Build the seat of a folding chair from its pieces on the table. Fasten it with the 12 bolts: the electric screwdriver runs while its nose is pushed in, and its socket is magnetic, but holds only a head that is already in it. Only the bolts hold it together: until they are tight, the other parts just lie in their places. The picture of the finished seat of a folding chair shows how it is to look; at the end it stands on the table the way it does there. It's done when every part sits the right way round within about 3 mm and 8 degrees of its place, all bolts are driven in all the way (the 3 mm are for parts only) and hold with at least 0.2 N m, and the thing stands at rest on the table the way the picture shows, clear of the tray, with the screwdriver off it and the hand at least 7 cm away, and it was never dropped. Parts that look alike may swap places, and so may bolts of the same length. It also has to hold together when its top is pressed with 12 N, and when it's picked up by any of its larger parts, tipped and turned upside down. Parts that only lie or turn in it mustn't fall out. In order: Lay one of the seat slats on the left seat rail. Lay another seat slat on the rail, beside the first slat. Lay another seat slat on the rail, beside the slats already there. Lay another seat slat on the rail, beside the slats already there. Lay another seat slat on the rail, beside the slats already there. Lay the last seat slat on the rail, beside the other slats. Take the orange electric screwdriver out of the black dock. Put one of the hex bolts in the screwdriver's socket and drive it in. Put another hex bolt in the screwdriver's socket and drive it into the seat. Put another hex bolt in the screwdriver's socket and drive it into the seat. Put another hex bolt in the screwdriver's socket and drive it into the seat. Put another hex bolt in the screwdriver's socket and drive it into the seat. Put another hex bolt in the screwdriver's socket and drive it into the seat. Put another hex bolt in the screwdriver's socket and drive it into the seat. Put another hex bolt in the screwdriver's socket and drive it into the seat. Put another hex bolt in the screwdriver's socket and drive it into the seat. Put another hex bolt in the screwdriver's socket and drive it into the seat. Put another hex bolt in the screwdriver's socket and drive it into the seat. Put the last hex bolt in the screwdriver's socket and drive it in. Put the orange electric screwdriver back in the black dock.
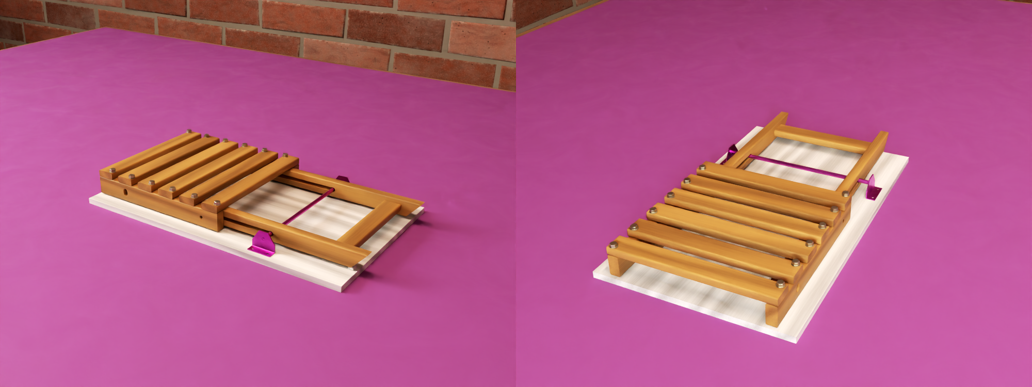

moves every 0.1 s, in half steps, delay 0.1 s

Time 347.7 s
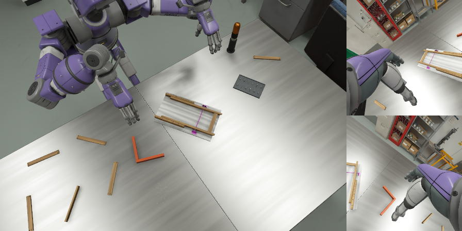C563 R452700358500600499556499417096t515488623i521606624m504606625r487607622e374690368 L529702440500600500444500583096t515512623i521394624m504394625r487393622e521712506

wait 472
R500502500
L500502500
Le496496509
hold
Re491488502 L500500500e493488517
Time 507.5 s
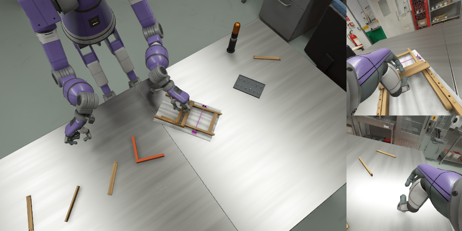C563 R390754344511594468406500466016t517525606i517569608m506544574r490541566e362735422 L503769390512593466409524534004t518467606i518439608m506455563r490457556e466735490

Lt501494496i500504499
hold
Lt501494497
Li501504499
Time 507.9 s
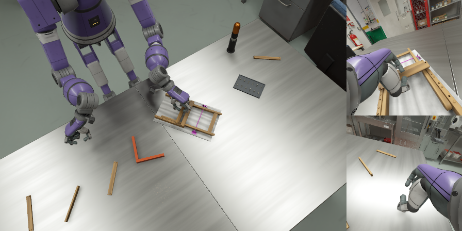C563 R390754344511594468406500466016t517525606i517569608m506544574r490541566e362735422 L503769390512593466409524534005t518467606i518439608m506455563r490457556e466735490

hold
hold
hold
Lt500495497
Li500504498
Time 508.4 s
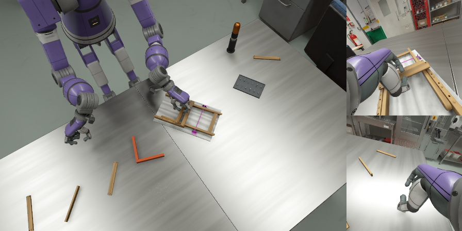C563 R390754344511594468406500466016t517525606i517569608m506544574r490541566e362735422 L503769390512593466409524534005t518467606i518439608m506455563r490457556e466735490

hold
Lt501495497
hold
hold
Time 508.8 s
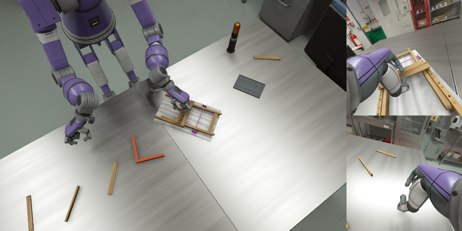C563 R390754344511594468406500466016t517525606i517569608m506544574r490541566e362735422 L503769390512593466409524534005t517467606i518439608m506455563r490457556e466735490

hold
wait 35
Lt501495498
hold
hold
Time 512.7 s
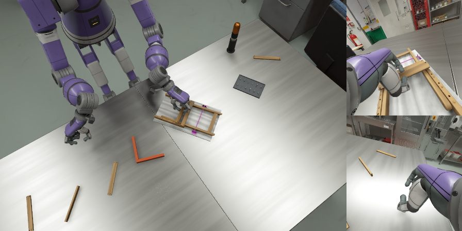C563 R390754344511594468406500466016t517525606i517569608m506544574r490541566e362735422 L503769390512593466409524534005t518467606i518439608m506455563r490457556e466735490

hold
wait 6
Lt500495497
hold
hold
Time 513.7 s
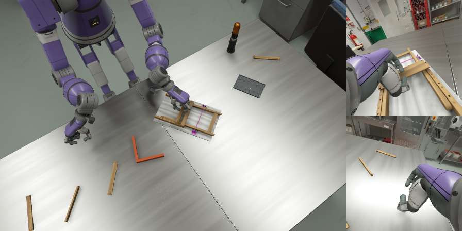C563 R390754344511594468406500466016t517525606i517569608m506544574r490541566e362735422 L503769390512593466409524534005t517467606i518439608m506455563r490457556e466735490

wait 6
Lt501495498
hold
hold
hold
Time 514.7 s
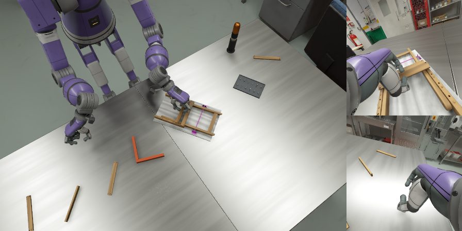C563 R390754344511594468406500466016t517525606i517569608m506544574r490541566e362735422 L503769390512593466409524534005t517467606i518439608m506455563r490457556e466735490

hold
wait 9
L500500500504500503500
L500498500513500509500
L500498500514500511500
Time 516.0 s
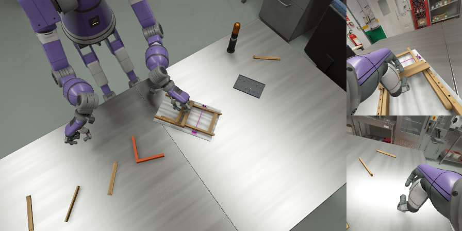C563 R390754344511594468406500466016t517525606i517569608m506544574r490541566e362735422 L503769390508595471408519535005t517467606i518439608m506455563r490457556e467734489

L500500500
L500504502504500503500
L500504500
L500504500
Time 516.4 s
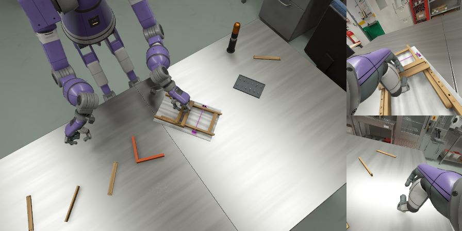C563 R390754344511594468406500466016t517525606i517569608m506544574r490541566e362735422 L503769391506596473408516536005t517467606i518439608m506455563r490457556e467734488

L500506500
L500506500
L500506500
L500506500
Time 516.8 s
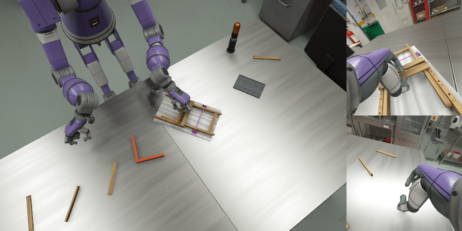C563 R390754344511594468406500466016t517525606i517569608m506544574r490541566e362735422 L503770390506596473408516536005t517467606i518439608m506455563r490457556e467734488

hold
hold
hold
hold
Le451512491
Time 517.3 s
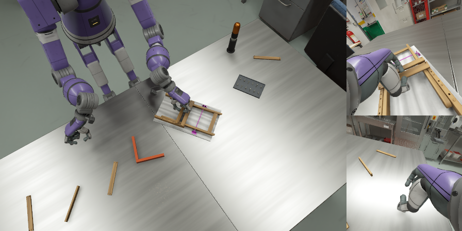C563 R390754344511594468406500466016t517525606i517569608m506544574r490541566e362735422 L503770390506596473408516536005t518467606i518439608m506455563r490457556e467734488

hold
hold
hold
hold
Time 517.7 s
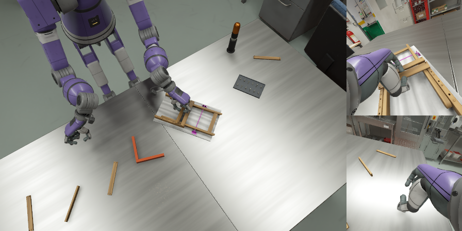C563 R390754344511594468406500466016t517525606i517569608m506544574r490541566e362734422 L503770390506596473408516536004t518466606i518439608m506455563r490457556e461735486

L498502500
L498498500
L500496500
L500498500
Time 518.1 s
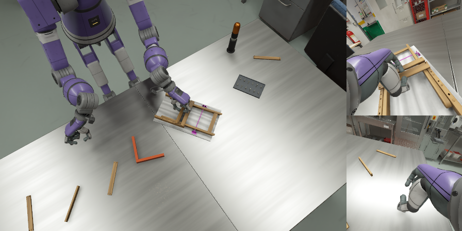C563 R390754344511594468406500466016t517525606i517569608m506544574r490541566e362734422 L503770390506596473408516536005t518467606i518439608m506455563r490457556e461735486

R500500500 L500502500
L500506500
L500506500
L500508502
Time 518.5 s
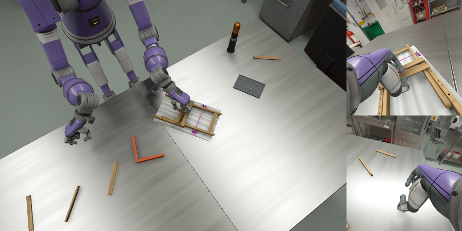C563 R390754344511594468406500466016t517525606i517569608m506544574r490541566e362734422 L503770390507596473408516536005t518467606i518439608m506455563r490457556e461735486

hold
Lt500496498
Li501505498
L500506500
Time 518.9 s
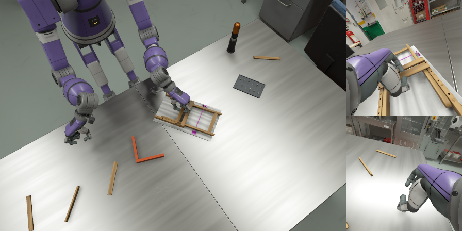C563 R390754344511594468406500466016t517525606i517569608m506544574r490541566e362734422 L503770390507596473408516536004t518466605i518438608m506455563r490457556e461735486

hold
Lt500496499e461508491
hold
hold
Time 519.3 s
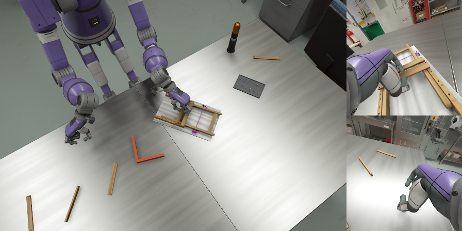C563 R390754344511594468406500466016t517525606i517569608m506544574r490541566e362735422 L503770390506596473408516536004t517466605i518438607m506455563r490457556e456736485

L500506502500500498500
Lt500498499i500503499
L500506500t500499500i500501500e507498503
Lt500501500i500499500
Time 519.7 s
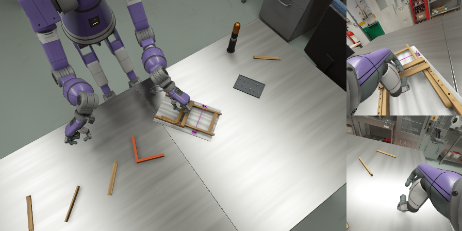C563 R390754344511594468406500466016t517525606i517569608m506544574r490541566e362735422 L503771390507596473408517536005t518466605i518438608m506455563r490457556e456736485

Lt500502501i500499500
Lt500503501i500499500
Lt500502500i500499500
hold
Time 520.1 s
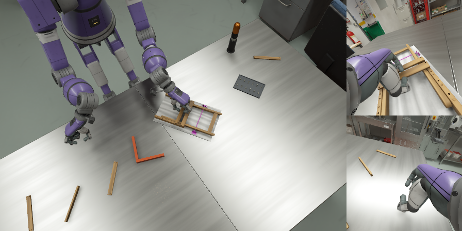C563 R390754344511594468406500466016t517525606i517569608m506544574r490541566e362734422 L503771390507596473408517536008t518469606i518437607m506455563r490457556e457736485

L500500500e513498505
L502498502i500499501
L502494500e521496506
L500490500m500500501
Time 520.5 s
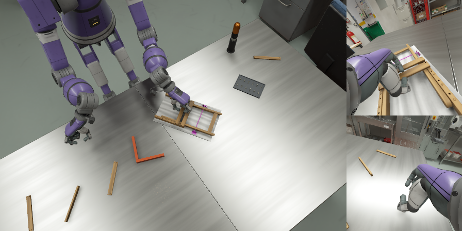C563 R390754344511594468406500466016t517525606i517569608m506544574r490541566e362734422 L503770390507596473408517536009t518469605i518436608m506455563r490457556e459735486

L498482500m500501504r500501503e522494504
L498480498t499505501i499496500m500500506r500502506
L498478491m500500506r500502506e521492496
L496480489m500500506r500501506
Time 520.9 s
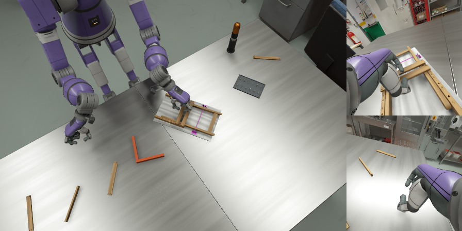C563 R390754344511594468406500466016t517525606i517569608m506544574r490541566e362734422 L503766389507596473408517536015t517474606i517432608m506456570r490460562e463734486

L498484491m500501505e520492494
L499492496r500500503
hold
hold
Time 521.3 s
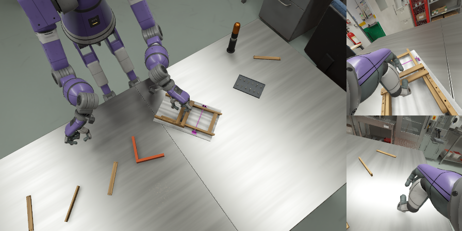C563 R390754344511594468406500466016t517525606i517569608m506544574r490541566e362734422 L503764389507596473408517536015t517474606i517432608m506457574r490460566e466733485

hold
hold
Lm500500501
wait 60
L504502511505500497500e517496507
L510504524510498492500
L521504541517496485500
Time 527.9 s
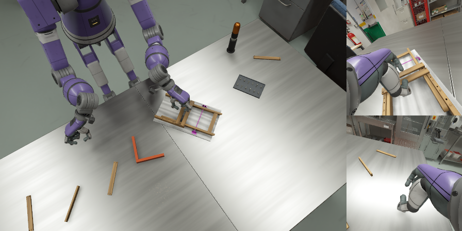C563 R390754344511594468406500466016t517525606i517569608m506544574r490541566e362734422 L504765391510597476409518536015t517474606i517432608m506457575r490460566e468733487

L523508549522494480500
L521512549520494481500
L511516537515496487500e509502518
L508516520
